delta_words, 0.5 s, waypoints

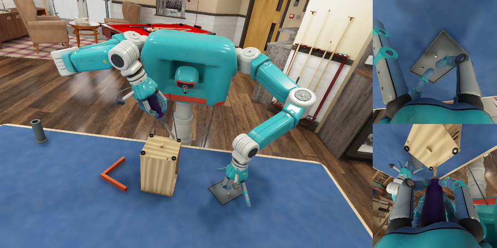R -62 373 629, 48 88 6, 11 -13 99, 25, tips 0 -19 123, 18 0 123, 0 19 122, -19 0 123. L 251 644 544, 0 100 0, -88 0 -47, 10, tips 0 12 111, 97 0 108, 0 -11 111, -92 0 112. Base. Camera 695, 6 55 83, 99 -11 0

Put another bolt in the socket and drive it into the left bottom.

R right 18 up 36 near 7 tipaway 3 cw 8 tipright 3 close 15t500519490i471497482m500473484r530500481 L right 0 open 1t500500500i500500500m500500500r496500496 B500500500
